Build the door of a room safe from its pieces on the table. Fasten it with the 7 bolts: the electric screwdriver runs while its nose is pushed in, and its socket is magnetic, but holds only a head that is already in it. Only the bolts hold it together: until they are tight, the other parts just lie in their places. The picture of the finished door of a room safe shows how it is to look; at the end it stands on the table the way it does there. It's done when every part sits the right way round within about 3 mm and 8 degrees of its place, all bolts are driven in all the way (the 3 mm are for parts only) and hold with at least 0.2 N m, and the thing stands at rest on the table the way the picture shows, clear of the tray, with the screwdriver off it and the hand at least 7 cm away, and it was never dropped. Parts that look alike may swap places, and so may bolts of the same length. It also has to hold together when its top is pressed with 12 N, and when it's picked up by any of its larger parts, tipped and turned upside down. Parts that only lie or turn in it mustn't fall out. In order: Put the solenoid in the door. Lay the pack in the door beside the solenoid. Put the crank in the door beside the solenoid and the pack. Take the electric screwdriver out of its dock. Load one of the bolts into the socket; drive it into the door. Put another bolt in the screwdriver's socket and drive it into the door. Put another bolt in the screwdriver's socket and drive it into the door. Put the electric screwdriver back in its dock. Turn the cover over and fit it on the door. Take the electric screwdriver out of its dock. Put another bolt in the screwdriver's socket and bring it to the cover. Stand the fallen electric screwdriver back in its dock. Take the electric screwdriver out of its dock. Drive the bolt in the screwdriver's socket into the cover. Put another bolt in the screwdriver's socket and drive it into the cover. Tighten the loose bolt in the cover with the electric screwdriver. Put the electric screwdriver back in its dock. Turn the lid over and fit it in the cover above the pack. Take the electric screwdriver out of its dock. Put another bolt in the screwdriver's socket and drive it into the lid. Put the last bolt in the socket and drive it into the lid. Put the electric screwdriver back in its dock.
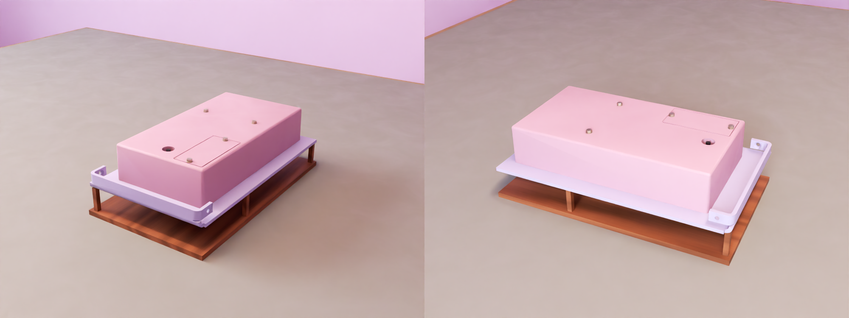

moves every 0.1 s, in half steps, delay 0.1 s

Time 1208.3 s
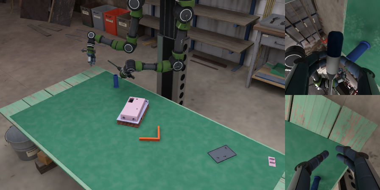C533 R388773797500600500524500597018t500482646i512516646m488517646e475731792 L463763739492537592444575465029t500526645i512479646m488480646e563732710

L497470506535472474500
L497470506535474474500
L497472506535474472500
L497472506534474471500m500516494
L495472503534474471500
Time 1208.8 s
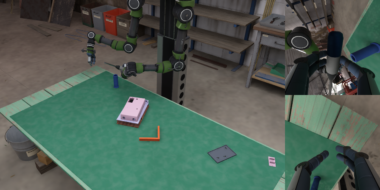C533 R388773797500600500524500597018t500482646i512516646m488517646e475731792 L461758740479517596465591476029t500526645i512479646m488480646e564732710

L495470503534476471500
L495470503534476471500
L495470505534478469500
L497468508534478469500
L495468507534478469500
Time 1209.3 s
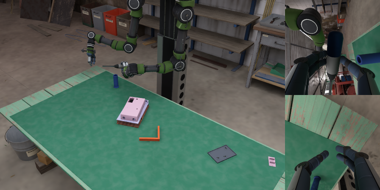C533 R388773797500600500524500597018t500482646i512516646m488517646e475731792 L459751741463500593490599496029t500526645i512479646m488480646e566732711

L495468505534478467500
L493468505532480467500
L493468507532480467500
L493468507532482467500
L493470507532482467500
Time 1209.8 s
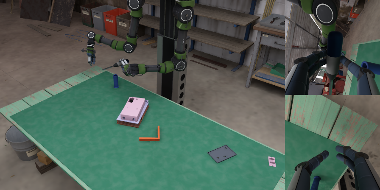C533 R388773797500600500524500597018t500482646i512516646m488517646e475731792 L457745742449490586511598518029t500526645i512479646m488480646e568733711

L493470507533482465500
L493470507533484465500
L493470507533484465500
L493468507533486465500
L493468507533486463500
